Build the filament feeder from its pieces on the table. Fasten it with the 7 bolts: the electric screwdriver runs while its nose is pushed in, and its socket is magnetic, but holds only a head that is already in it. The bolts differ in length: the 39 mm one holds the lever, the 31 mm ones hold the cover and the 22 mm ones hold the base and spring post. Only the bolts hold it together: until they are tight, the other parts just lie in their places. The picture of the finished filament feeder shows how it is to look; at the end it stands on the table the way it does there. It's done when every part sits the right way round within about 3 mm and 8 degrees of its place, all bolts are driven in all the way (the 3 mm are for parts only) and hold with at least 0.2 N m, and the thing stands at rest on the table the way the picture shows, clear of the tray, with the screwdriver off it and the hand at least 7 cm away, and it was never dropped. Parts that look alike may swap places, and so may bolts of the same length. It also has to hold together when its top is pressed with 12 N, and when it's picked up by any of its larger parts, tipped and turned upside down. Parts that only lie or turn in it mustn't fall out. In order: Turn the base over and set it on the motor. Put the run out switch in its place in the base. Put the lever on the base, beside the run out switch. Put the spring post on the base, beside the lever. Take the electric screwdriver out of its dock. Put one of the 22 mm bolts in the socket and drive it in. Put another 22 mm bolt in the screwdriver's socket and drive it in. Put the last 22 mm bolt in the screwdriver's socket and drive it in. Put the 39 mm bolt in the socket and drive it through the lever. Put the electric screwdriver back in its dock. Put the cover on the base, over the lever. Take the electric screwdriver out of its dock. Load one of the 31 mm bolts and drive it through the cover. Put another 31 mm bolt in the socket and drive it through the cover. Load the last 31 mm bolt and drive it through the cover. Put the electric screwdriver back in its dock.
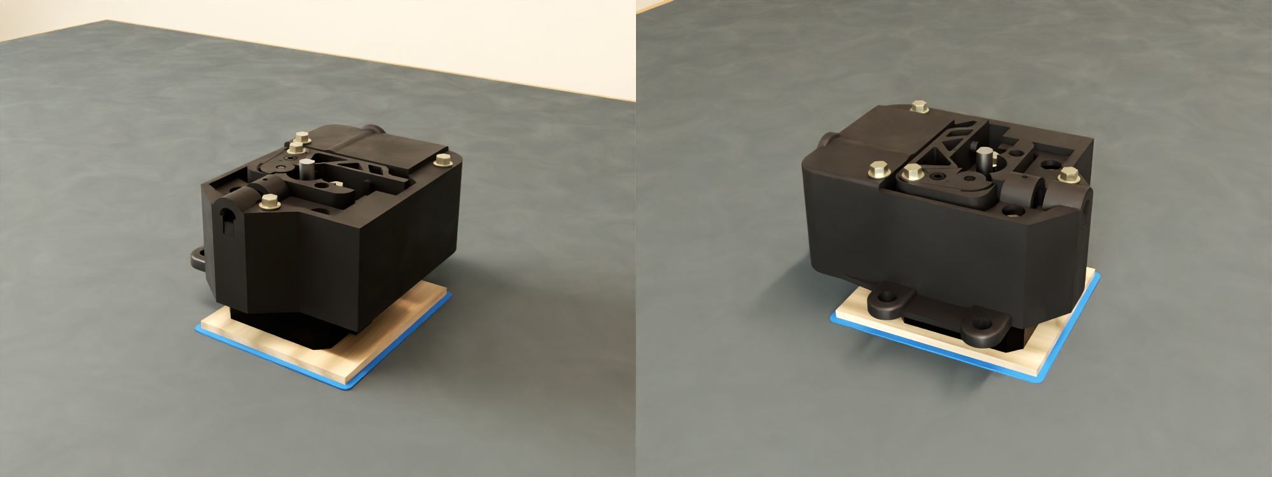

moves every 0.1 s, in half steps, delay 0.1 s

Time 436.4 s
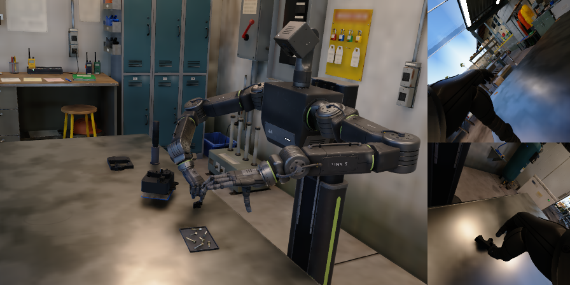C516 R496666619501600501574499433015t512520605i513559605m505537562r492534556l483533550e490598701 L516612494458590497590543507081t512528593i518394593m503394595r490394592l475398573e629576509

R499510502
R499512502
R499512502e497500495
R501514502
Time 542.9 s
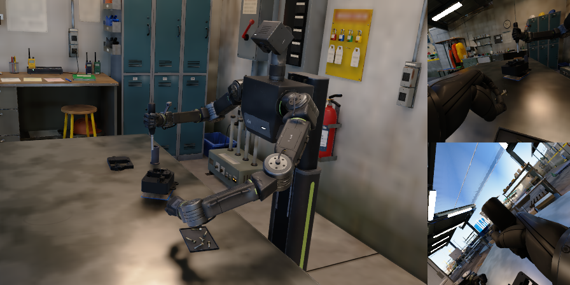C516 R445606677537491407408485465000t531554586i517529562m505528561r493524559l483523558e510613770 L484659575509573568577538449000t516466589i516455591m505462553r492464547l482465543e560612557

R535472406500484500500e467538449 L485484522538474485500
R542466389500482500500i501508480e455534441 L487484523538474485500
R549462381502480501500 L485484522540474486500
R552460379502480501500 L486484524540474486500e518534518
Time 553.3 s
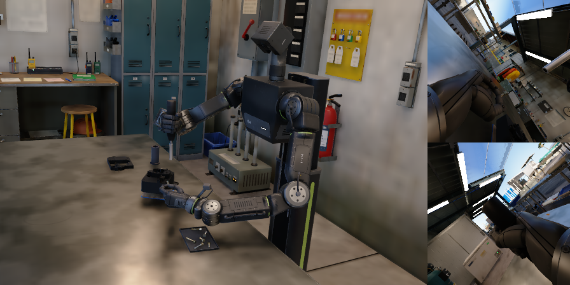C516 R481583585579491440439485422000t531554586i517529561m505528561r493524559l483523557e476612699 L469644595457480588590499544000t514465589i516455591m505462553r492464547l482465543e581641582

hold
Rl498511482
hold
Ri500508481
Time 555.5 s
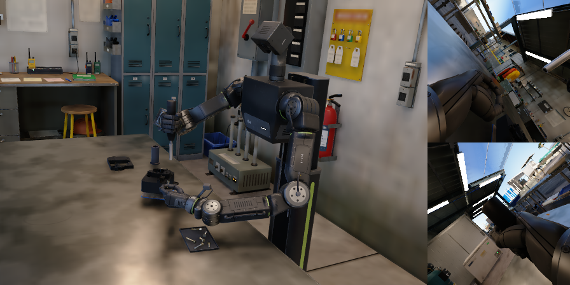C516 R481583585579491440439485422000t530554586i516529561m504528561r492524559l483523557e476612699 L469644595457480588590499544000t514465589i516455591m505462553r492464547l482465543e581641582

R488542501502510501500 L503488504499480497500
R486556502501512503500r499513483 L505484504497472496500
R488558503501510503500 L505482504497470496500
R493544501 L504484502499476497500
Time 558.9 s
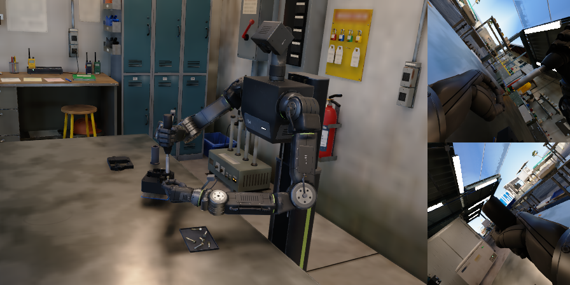C516 R478595585575491434434485426000t531554586i516529561m505528561r493524559l483523557e481620700 L469640595439483577579498562000t516465589i516455591m505462553r492464547l482465543e587643585

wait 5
Rm500510484r498512483
hold
hold
Li504514488
hold
Ri500509481
Lt502489495
hold
hold
hold
Ri501508481
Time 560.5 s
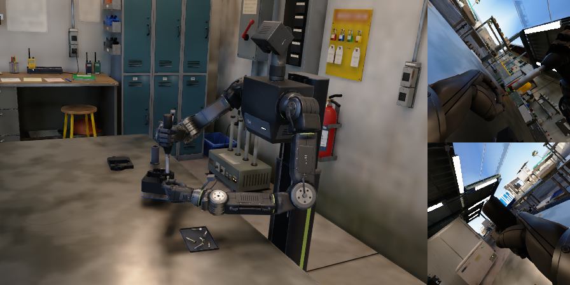C516 R478595585575491434434485426000t530554586i516529561m505528561r492524559l483523557e481620700 L469640595439483577579498562000t516465589i516455592m505462553r492464547l482465543e587643585

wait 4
Lt502490495
hold
Ri502508481
Rr499513483
Rl499512483
hold
Li504514487
hold
Rm499511485
Rl498511482
hold
Ri501508481
hold
Rl498511482
Lt501490496
hold
Li504515487
Lt501492497i503513489
Lt501495499i503511491m500500501
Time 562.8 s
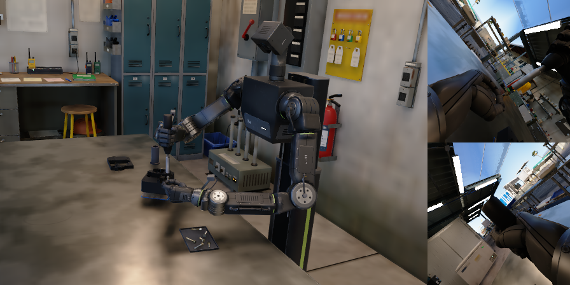C516 R478595585575491434434485426000t531554586i516529561m504528561r493524559l483523558e481620700 L469640595439483577579498562000t515465589i516455592m505462553r492464547l482465543e587643585

Lt500499500i502508493m500500502r500500501l500501501
Rm500510484 Lt499501501i501504497m500501503r500501502l501501502
Lm500501504r500501503l501501503
Lr500501503
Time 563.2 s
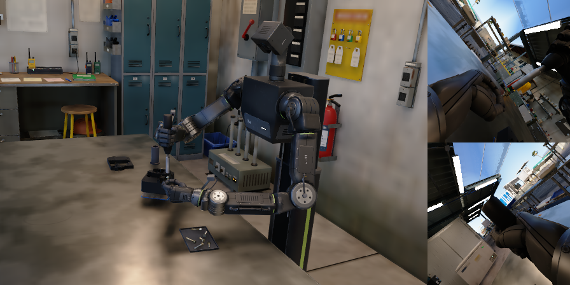C516 R478595585575491434434485426000t531554586i516529561m504528561r493524559l483523558e481620700 L469640595439483577579498562000t516466589i516455591m505463554r492464548l482465544e587643585

Lt500499500i501504497m500500503l500501502
Lt500496499i501505496
Lt500495498i501506496
Lt500494498m500500499
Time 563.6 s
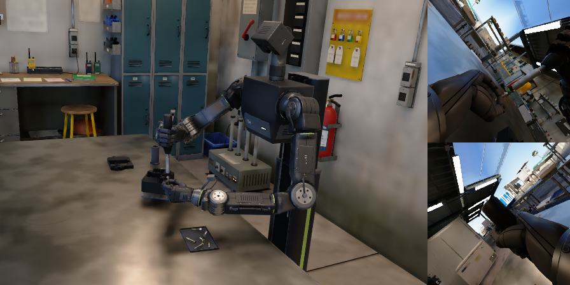C516 R478595585575491434434485426000t531554586i516529561m505528561r493524559l483523558e481620700 L469640595439483577579498562000t515467590i516455591m505464558r492465551l482467547e587643585

Li501507495l500500499
Lt501493497i502508495r500500499
Ll500499499
Lt501492496i502509494m500500499
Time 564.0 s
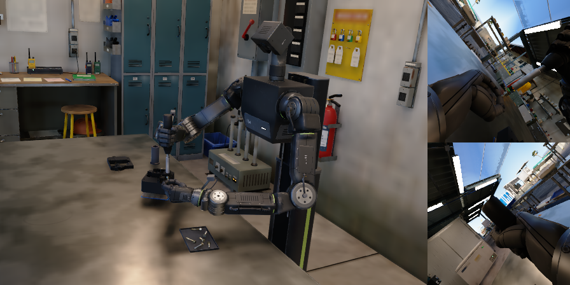C516 R478595585575491434434485426000t531554586i516529561m505528561r493524559l483523558e481620700 L469640595439483577579498562000t515467590i516455591m505464557r492465551l482467546e587643585

Li502510493
Lt501491495r500499499
Lt501490495i502511492m500499499l500500499
hold
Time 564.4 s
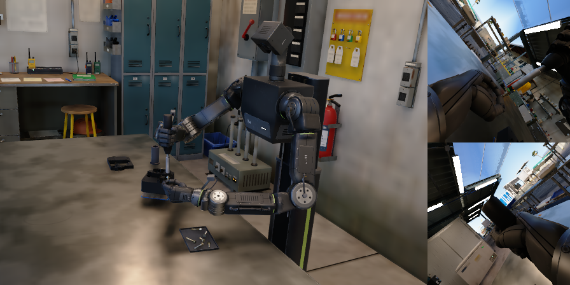C516 R478595585575491434434485426000t531554586i516529561m505528561r493524559l483523558e481620700 L469640595439483577579498562000t515466590i516455591m505464556r492465550l482466546e587643585

Lt501489494i502512491r500500499
Lm500500499
Rr498512482 Lt502488493i503513490r500500499
Lt502487493m500500499l500499499
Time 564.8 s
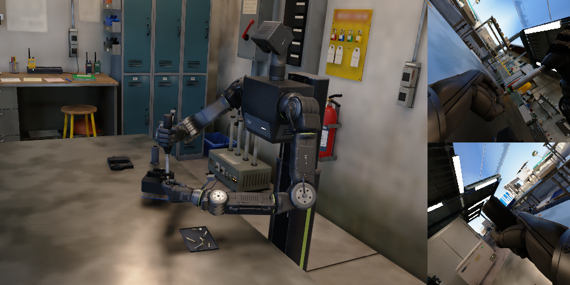C516 R478595585575491434434485426000t531554586i516529561m505528561r493524559l483523558e481620700 L469640595439483577579498562000t515466590i516455591m505463555r492465549l482466545e587643585

Lt502487492i503514490m500500499r500499499
Lt502486492i503514489m500500499
Lt502486491i503515488m500500499r500500499
Lr500500499l501500499
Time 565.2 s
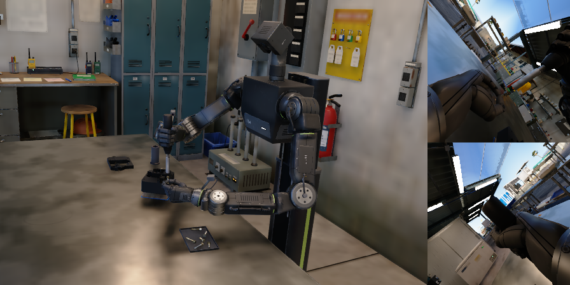C516 R478595585575491434434485426000t531554586i516529561m505528561r492524559l483523558e481620700 L469640595439483577579498562000t515466590i516455591m505463554r492464548l481465544e587643585

L502498501503502499500i503515488m500500499
L500500500509506495500l500500499
L500500500514510494500
L499500502518512491500
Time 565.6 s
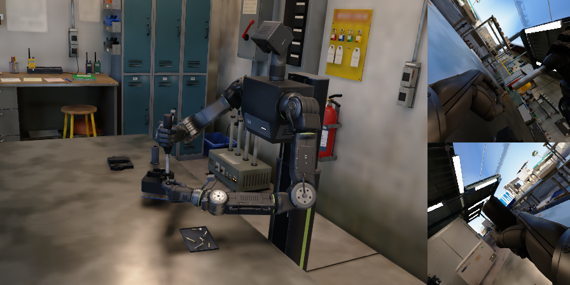C516 R478595585575491434434485426000t531554586i516529561m505528561r492524559l483523558e481620700 L469640595439482578579496561000t515466590i516455591m505463553r492464547l482465543e587643584

Rm500510484 L501498503517510493500e492494489
L501496503512508494500
Lt502485491
L501494503
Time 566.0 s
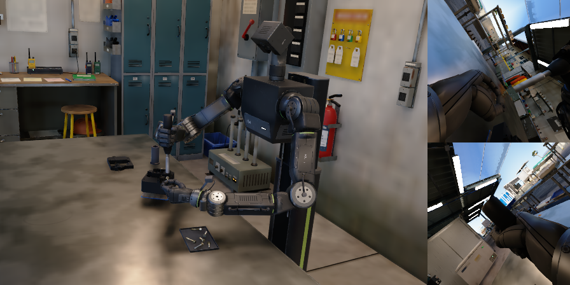C516 R478595584575491434434485426000t531554586i516529561m505528561r492524559l483523558e481620700 L469640595443477579582487555000t515466590i516455591m505463553r492464547l481465543e586641582

hold
hold
hold
Rl498511481
Rr499513483
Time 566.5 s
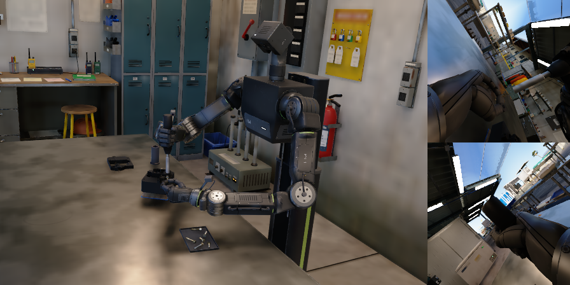C516 R478595585575491434434485426000t531554586i516529561m505528561r492524558l483523557e481620700 L469640595444477579583486554000t515466590i516455591m505463553r492464547l481465543e586641581

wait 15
Rl499512482
hold
Rm500511485
Li503515489
hold
Rl498511482 Lt503485491
hold
hold
hold
hold
hold
hold
hold
hold
hold
hold
Ri500509481
hold
hold
Rr498512483
hold
Ri501508481l498511482
hold
hold
Rm499511485 Lt503485490
hold
hold
Ri502508481
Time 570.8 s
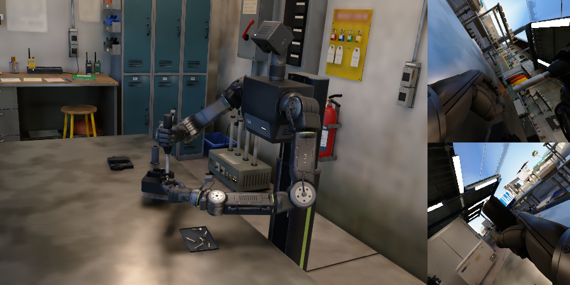C516 R478595585575491434434485426000t531555586i517529561m504528561r493524559l483523557e481620700 L469640595444477579583486555000t515466590i516455592m505463553r492464547l481465543e586641581

hold
hold
hold
hold
Rl498512482
hold
Rm500510484
hold
hold
hold
Rr499513483
hold
hold
Ri501508481
hold
hold
hold
hold
hold
hold
hold
hold
Rm500511485
hold
hold
hold
hold
hold
Rl499512482
hold
hold
Rl498512482
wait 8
Rl497511483
hold
L501498503500504500500
Rm500510484r498512482 L502498501499510502500
L502498501498520504500
Rl498512482 L500500500497528507500
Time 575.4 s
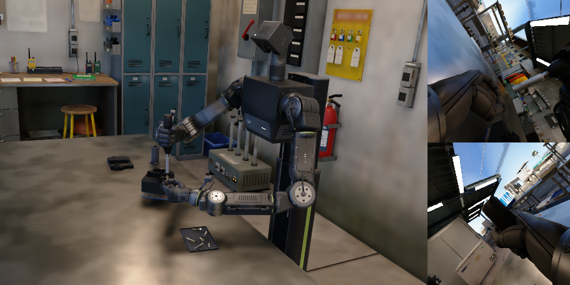C516 R478595585575491434434485426000t531555586i516529561m505528561r493524559l482523558e481620700 L469639595447477581584487552000t515466590i516455592m505463553r492464547l481465543e586641581

L500500500497536507500
L498500499494540508500
R503496504500496500500 L500498500494542508500
R505492504500490500500 L500498500494542508500
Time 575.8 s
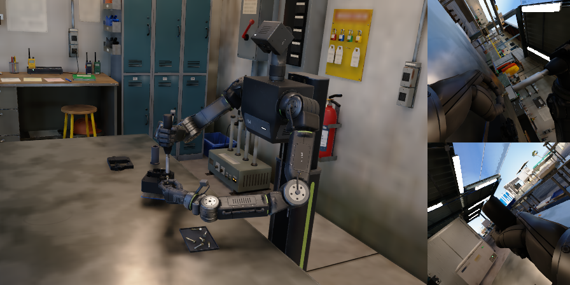C516 R478595585575491434434485426000t531555586i516529561m505528561r492524559l483523558e481620700 L469640595465477591594491534000t515466590i516455592m505463553r492464547l481465543e580639578

R507488508500482500500 L500498500494538508500
R508484511500476500500l498512482e495488482 L500498500495534506500
R506488510500476500500 L500498500497526505500
R504500506 L502496501498518504500
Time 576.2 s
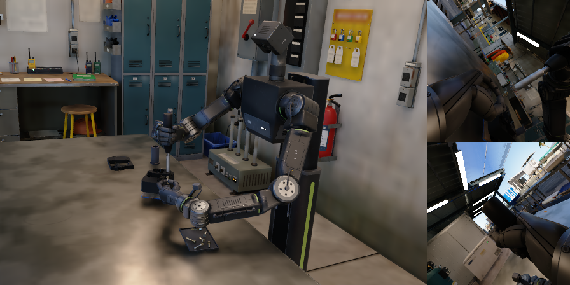C516 R479594586581491442442485420000t531555586i516529561m505528561r492524558l483523558e481620698 L469640595487478597599496513000t516466590i516455592m505463553r492464547l481465543e570635575

R503508504
R504510502 L503492504
Rr499513483
hold
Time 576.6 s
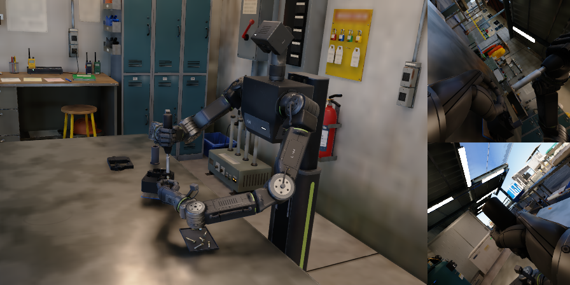C516 R479595586584490447446485417000t531555586i516529561m505528561r492524558l483523558e482620697 L470639595492478597600498507000t516466590i516455592m505463553r492464547l481465543e566633575

hold
hold
L501498503
hold
hold
hold
hold
hold
hold
hold
Rm499511485
Rl498511481
hold
hold
hold
hold
Lt502485489
hold
hold
hold
hold
Rm500511485l499512481
hold
hold
hold
hold
hold
Rl498511482
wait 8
Li503514490
hold
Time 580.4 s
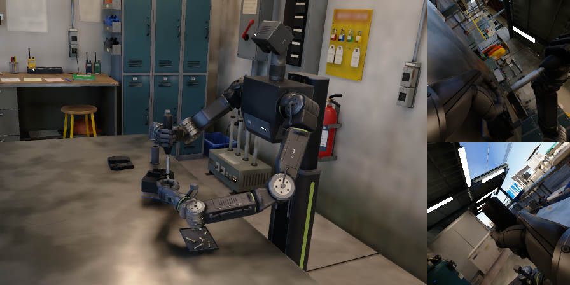C516 R479595586584490446446485417000t531555586i516529561m505528561r493524559l483523557e482620697 L470639595492478597600498507000t516466590i516455591m505463553r492464547l481465543e566633575

hold
Rr498512483
hold
hold
hold
hold
hold
hold
hold
hold
hold
hold
Rm500511484
hold
hold
hold
hold
Rr499513483
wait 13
Rt497508495
hold
Rl498511482
Rm500511485
hold
hold
hold
hold
hold
hold
hold
hold
hold
L502496501503500504500
L502496501505500504500
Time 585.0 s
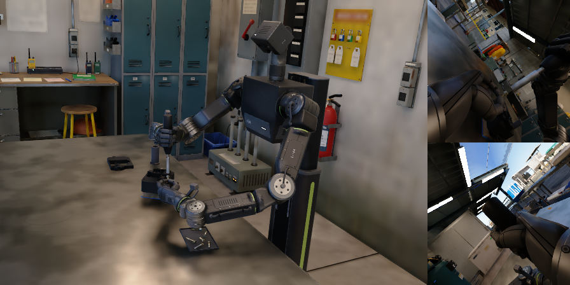C516 R479595586584490446446485417000t530554586i516529561m505528561r493524559l483523557e482620697 L470639595492478597600498507000t515466590i516455591m505463553r492464547l481465543e566633575

Rt498508495 L502494501
L502490501
L504488502
L504486502499500502500
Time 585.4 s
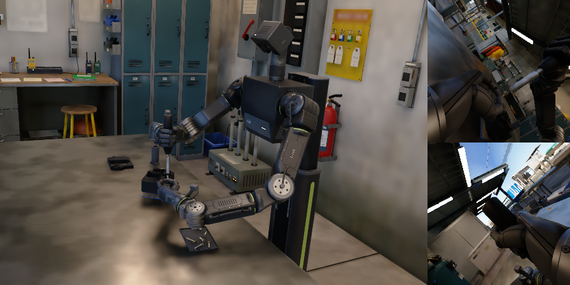C516 R479595586584490446446485417000t530554586i516529561m505528561r493524559l483523557e482620697 L470638595493476597600499507000t515466590i516455591m505463553r492464547l481465543e565634575

hold
L501492503
L501492503
Rl499512481
